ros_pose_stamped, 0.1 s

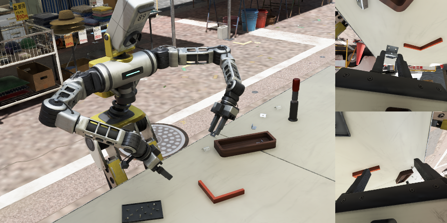R 451 -160 102, 1 60 -80, -96 22 16, 110. L 461 141 141, 0 -69 -72, 98 -13 12, 29. Base. Camera 1399 -932 930, -68 59 -43, 68 73 -6
right_pose: {position: {x: 0.4513, y: -0.1597, z: 0.1023}, orientation: {x: -0.572, y: 0.757, z: 0.250, w: 0.194}}
right_gripper: {position: 0.1100}
left_pose: {position: {x: 0.4605, y: 0.1409, z: 0.1405}, orientation: {x: 0.712, y: 0.596, z: -0.237, w: 0.286}}
left_gripper: {position: 0.0294}
base: {forward: 0.0000, left: 0.0000, turn_left: 0.000}

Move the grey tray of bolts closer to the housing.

right_pose: {position: {x: 0.4692, y: -0.2126, z: 0.0858}, orientation: {x: -0.542, y: 0.816, z: 0.169, w: 0.112}}
left_pose: {position: {x: 0.4810, y: 0.1909, z: 0.1348}, orientation: {x: 0.752, y: 0.588, z: -0.181, w: 0.234}}
left_gripper: {position: 0.0275}
